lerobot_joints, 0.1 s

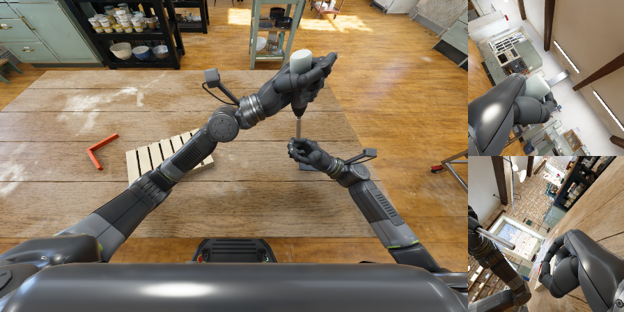R joints -2 42 -7 105 142 -53 0, 371 -171 924, -26 94 21, 96 26 0, 0, tips 18 41 106, 19 53 107, 7 45 62, -10 43 56, -22 42 51. L joints 45 6 -49 113 81 -15 62, 349 -172 1181, -48 -79 38, -88 42 -23, 0, tips 35 -63 103, 20 -37 69, 6 -35 69, -9 -31 64, -22 -30 62. Torso joints 251. Base. Head 0 53. Camera 102 -2 1326, 53 0 -85, 0 -100 0
{"right_j1.pos": -2.4, "right_j2.pos": 42.2, "right_j3.pos": -6.7, "right_j4.pos": 105.0, "right_j5.pos": 142.3, "right_j6.pos": -53.4, "right_j7.pos": 0.2, "right_grip.pos": 0, "right_thumb_x.pos": 18.1, "right_thumb_y.pos": 40.6, "right_thumb_z.pos": 105.8, "right_index_x.pos": 19.5, "right_index_y.pos": 53.0, "right_index_z.pos": 107.2, "right_middle_x.pos": 6.8, "right_middle_y.pos": 45.2, "right_middle_z.pos": 62.4, "right_ring_x.pos": -10.2, "right_ring_y.pos": 43.1, "right_ring_z.pos": 55.8, "right_little_x.pos": -22.0, "right_little_y.pos": 42.1, "right_little_z.pos": 51.1, "left_j1.pos": 45.2, "left_j2.pos": 6.5, "left_j3.pos": -48.6, "left_j4.pos": 113.1, "left_j5.pos": 81.2, "left_j6.pos": -15.4, "left_j7.pos": 62.3, "left_grip.pos": 0, "left_thumb_x.pos": 35.0, "left_thumb_y.pos": -63.3, "left_thumb_z.pos": 102.8, "left_index_x.pos": 20.2, "left_index_y.pos": -36.7, "left_index_z.pos": 68.8, "left_middle_x.pos": 5.7, "left_middle_y.pos": -35.2, "left_middle_z.pos": 68.7, "left_ring_x.pos": -9.0, "left_ring_y.pos": -31.4, "left_ring_z.pos": 64.3, "left_little_x.pos": -21.7, "left_little_y.pos": -30.1, "left_little_z.pos": 62.4, "t1.pos": 251.1, "forward.pos": 0.0, "left.pos": 0.0, "turn_left.pos": 0.0, "pan.pos": 0.1, "tilt.pos": 53.3}

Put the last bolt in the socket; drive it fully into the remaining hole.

{"right_j1.pos": -4.4, "right_j2.pos": 41.7, "right_j3.pos": -5.3, "right_j4.pos": 106.6, "right_j5.pos": 142.1, "right_j6.pos": -50.9, "right_j7.pos": -0.2, "right_grip.pos": 1, "right_thumb_x.pos": 18.0, "right_thumb_y.pos": 45.1, "right_thumb_z.pos": 102.9, "right_index_x.pos": 20.1, "right_index_y.pos": 48.5, "right_index_z.pos": 104.5, "right_middle_x.pos": 6.8, "right_middle_y.pos": 44.4, "right_middle_z.pos": 63.1, "right_ring_x.pos": -10.7, "right_ring_y.pos": 42.6, "right_ring_z.pos": 55.9, "right_little_x.pos": -21.6, "right_little_y.pos": 42.1, "right_little_z.pos": 51.2, "left_j1.pos": 45.2, "left_j2.pos": 5.7, "left_j3.pos": -48.1, "left_j4.pos": 113.3, "left_j5.pos": 76.0, "left_j6.pos": -17.4, "left_j7.pos": 66.3, "left_grip.pos": 0, "left_thumb_x.pos": 34.0, "left_thumb_y.pos": -65.3, "left_thumb_z.pos": 101.7, "left_index_x.pos": 20.2, "left_index_y.pos": -45.7, "left_index_z.pos": 55.8, "left_middle_x.pos": 4.7, "left_middle_y.pos": -46.2, "left_middle_z.pos": 58.7, "left_ring_x.pos": -10.3, "left_ring_y.pos": -43.3, "left_ring_z.pos": 53.6, "left_little_x.pos": -22.4, "left_little_y.pos": -41.0, "left_little_z.pos": 48.3, "t1.pos": 251.2, "forward.pos": 0.0, "left.pos": 0.0, "turn_left.pos": 0.0, "pan.pos": 0.1, "tilt.pos": 53.3}
